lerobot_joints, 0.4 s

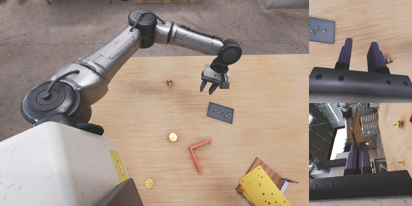R joints 42 70 -62 100 -11 62 -17, 440 -279 235, -1 100 0, 0 0 -100, 3. L joints 80 39 -86 88 107 -88 91, 526 177 206, -32 -26 -91, -68 73 3, 32. Torso joints 338. Base. Head 62 68. Camera 187 50 702, 17 33 -93, 88 -47 0
{"right_j1.pos": 41.5, "right_j2.pos": 69.8, "right_j3.pos": -62.0, "right_j4.pos": 100.2, "right_j5.pos": -11.0, "right_j6.pos": 62.5, "right_j7.pos": -16.6, "right_grip.pos": 3, "left_j1.pos": 80.0, "left_j2.pos": 39.3, "left_j3.pos": -86.3, "left_j4.pos": 88.3, "left_j5.pos": 106.9, "left_j6.pos": -87.9, "left_j7.pos": 91.2, "left_grip.pos": 34, "t1.pos": 338.2, "forward.pos": 0.0, "left.pos": 0.0, "turn_left.pos": 0.0, "pan.pos": 62.2, "tilt.pos": 68.0}

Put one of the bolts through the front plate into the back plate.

{"right_j1.pos": 41.4, "right_j2.pos": 69.7, "right_j3.pos": -61.9, "right_j4.pos": 100.1, "right_j5.pos": -10.6, "right_j6.pos": 62.6, "right_j7.pos": -16.7, "right_grip.pos": 0, "left_j1.pos": 73.0, "left_j2.pos": 33.8, "left_j3.pos": -83.0, "left_j4.pos": 74.9, "left_j5.pos": 114.8, "left_j6.pos": -76.5, "left_j7.pos": 101.4, "left_grip.pos": 34, "t1.pos": 338.3, "forward.pos": 0.0, "left.pos": 0.0, "turn_left.pos": 0.0, "pan.pos": 62.1, "tilt.pos": 68.0}
